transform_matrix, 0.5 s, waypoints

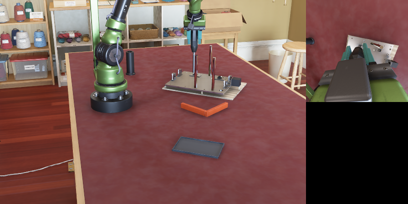R 419 225 190, 13 36 -92, 95 -31 1, 37. Camera -162 -1522 617, 20 91 -37, 98 -22 -1
matrix: 0.278 0.952 0.129 0.419 0.880 -0.306 0.363 0.225 0.385 0.012 -0.923 0.190; gripper: 0.037

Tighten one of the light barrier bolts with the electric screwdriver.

matrix: 0.278 0.952 0.128 0.417 0.880 -0.306 0.362 0.224 0.384 0.012 -0.923 0.188; gripper: 0.020
